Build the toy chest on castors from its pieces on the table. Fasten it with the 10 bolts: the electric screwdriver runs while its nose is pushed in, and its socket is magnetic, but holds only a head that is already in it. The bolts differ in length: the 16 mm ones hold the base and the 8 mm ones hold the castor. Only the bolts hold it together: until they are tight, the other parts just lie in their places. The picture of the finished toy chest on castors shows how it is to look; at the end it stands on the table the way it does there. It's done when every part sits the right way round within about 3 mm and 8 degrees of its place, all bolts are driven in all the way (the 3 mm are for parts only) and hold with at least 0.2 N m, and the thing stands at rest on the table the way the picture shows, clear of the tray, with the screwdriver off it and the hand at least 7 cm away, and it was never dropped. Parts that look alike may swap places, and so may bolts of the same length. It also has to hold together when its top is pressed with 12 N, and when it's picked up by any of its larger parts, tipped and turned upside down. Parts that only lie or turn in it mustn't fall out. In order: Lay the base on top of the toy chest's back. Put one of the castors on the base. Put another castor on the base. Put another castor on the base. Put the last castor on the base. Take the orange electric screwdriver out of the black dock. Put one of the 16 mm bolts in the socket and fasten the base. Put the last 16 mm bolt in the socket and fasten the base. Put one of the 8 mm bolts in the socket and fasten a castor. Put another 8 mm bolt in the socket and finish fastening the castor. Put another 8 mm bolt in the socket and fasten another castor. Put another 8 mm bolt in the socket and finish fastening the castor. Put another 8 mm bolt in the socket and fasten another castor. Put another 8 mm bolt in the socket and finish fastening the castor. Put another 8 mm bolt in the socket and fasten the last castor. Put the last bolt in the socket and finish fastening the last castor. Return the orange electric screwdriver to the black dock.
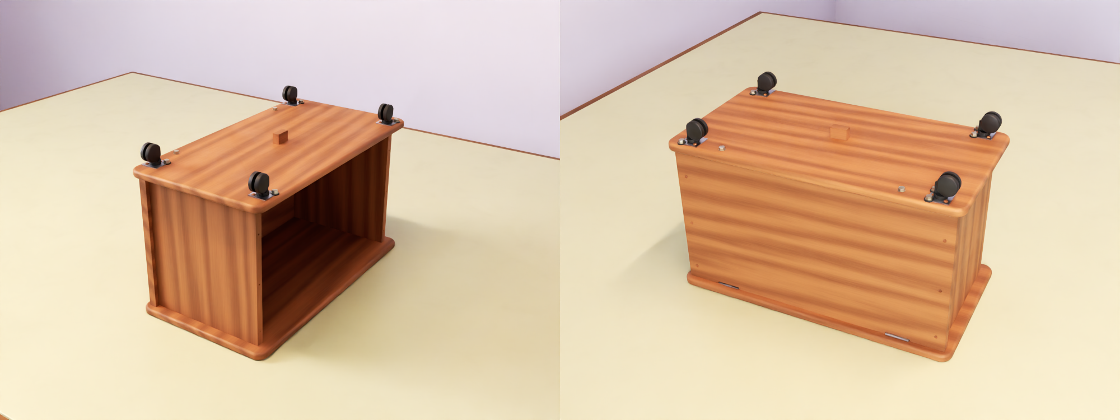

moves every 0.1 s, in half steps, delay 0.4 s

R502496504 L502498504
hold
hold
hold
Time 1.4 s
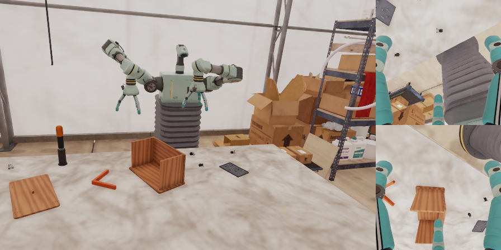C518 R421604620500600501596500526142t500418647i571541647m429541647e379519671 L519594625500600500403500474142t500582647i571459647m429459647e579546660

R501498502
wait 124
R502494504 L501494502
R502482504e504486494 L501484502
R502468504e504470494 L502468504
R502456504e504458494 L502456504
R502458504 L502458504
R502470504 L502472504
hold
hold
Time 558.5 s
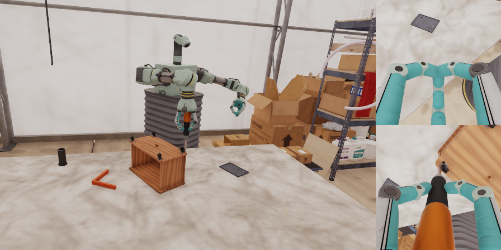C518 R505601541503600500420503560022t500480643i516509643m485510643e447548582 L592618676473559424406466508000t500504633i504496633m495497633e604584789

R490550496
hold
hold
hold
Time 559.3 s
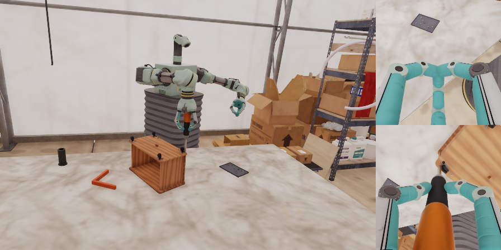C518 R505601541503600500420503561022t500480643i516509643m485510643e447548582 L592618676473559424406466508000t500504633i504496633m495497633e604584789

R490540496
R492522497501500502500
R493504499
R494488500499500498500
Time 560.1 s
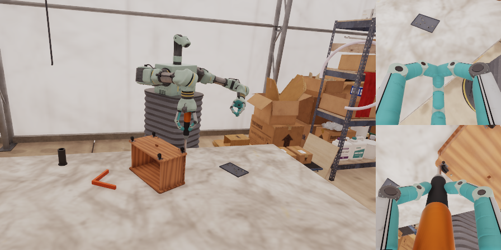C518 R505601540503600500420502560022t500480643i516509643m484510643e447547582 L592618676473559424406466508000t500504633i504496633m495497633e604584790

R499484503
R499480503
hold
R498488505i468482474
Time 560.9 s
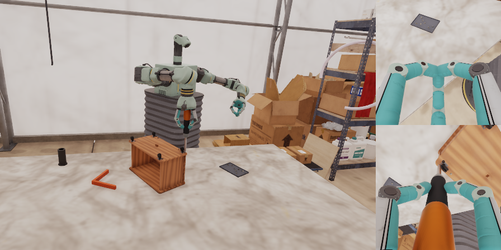C518 R505598540504600500420503560022t500479643i516509644m484509644e445546582 L592618675473559424406466508000t500504633i504496633m495497633e603583790

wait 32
Ri468481474
hold
hold
hold
hold
hold
hold
hold
hold
hold
hold
hold
hold
hold
hold
hold
hold
hold
hold
hold
hold
hold
hold
hold
hold
hold
hold
hold
hold
hold
hold
hold
Ri468482473
hold
hold
hold
hold
hold
hold
hold
hold
hold
hold
hold
hold
hold
hold
hold
hold
hold
R500492504
R500484504
R500470504t500525486
R501448502
R501430502
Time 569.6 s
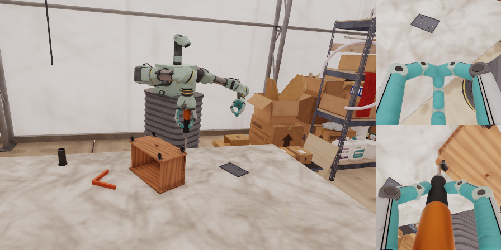C518 R505598541504600500420503561022t500479643i516509644m485509644e445546582 L592618675473559424406466508000t500504633i504496633m495497633e603583790

R502414504
R500412504
R499422503
R497438503
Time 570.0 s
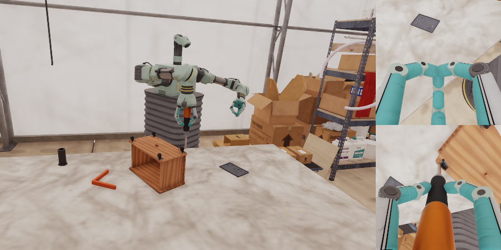C518 R505594541504600500421503561022t500479644i516509644m485509644e445544582 L592618675473559424406466508000t500504633i504496633m495497633e603583790

hold
hold
hold
hold
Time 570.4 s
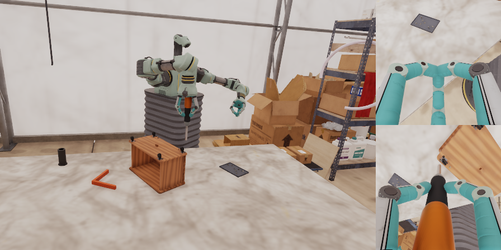C518 R505582541504600500420503561022t500479644i516509644m485509644e448538584 L592618675473559424406466508000t500504633i504496633m495497633e603583790

hold
R500494504
hold
B500500498
B500501492
B500502482
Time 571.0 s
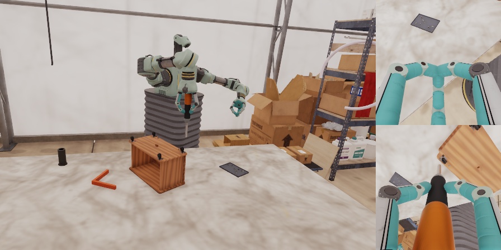C518 R505580541504600500420503561022t500479644i516509644m485509644e449535584 L592618675473559424406466508000t500504633i504496633m495497633e603583790

B501503470
B501503459
B501504449
B501505440
Rm531482474 B502506431
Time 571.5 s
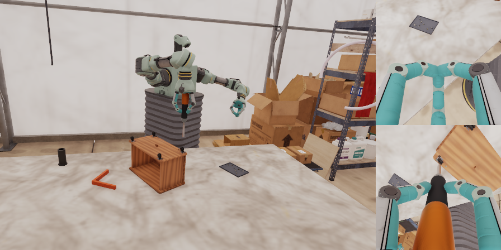C518 R500579540504600500422503563022t500479644i516509644m485509644e446535585 L591618672470559425406466511000t500504633i504496633m495497633e605583788

B502507425
B502507420
B502507416
B502507413
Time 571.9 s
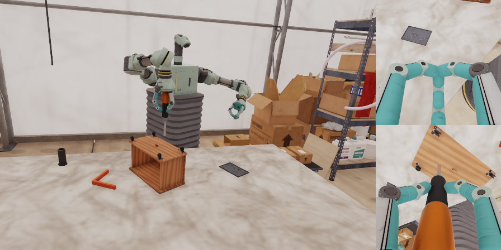C518 R475580540504600499433503574022t500479644i516509644m485509644e430535592 L584618657459559430409466524000t500504633i504496633m495497633e614583771

B502507413
B502507415
B502507418
Rt500525485 B502507422
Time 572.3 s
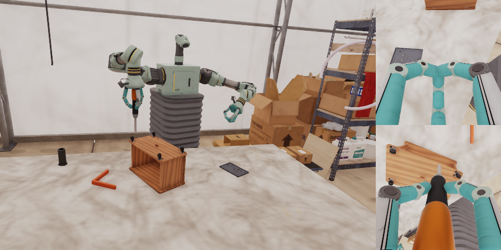C518 R437579547504600498451503587022t500479644i516509644m485509644e405535607 L570618637445559441417466544000t500504633i504496633m495497633e625583742

B501507428
B501506435
B501505444
R502494504 B501504453
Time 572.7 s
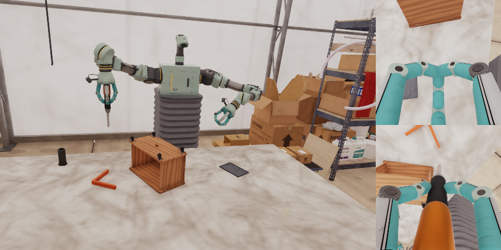C518 R400580563503600497472503596022t500479644i516509644m485509644e383535629 L550618619433559456429466562000t500504633i504496633m495497633e628583709

Ri468481473 B501503464
B501502475
B501501487
hold
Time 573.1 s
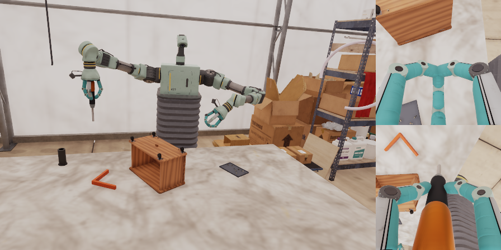C518 R377579581503600497489503599022t500479644i516509644m485509644e370535650 L534618610426559468441466573000t500504633i504496633m495497633e626583683

hold
hold
hold
hold
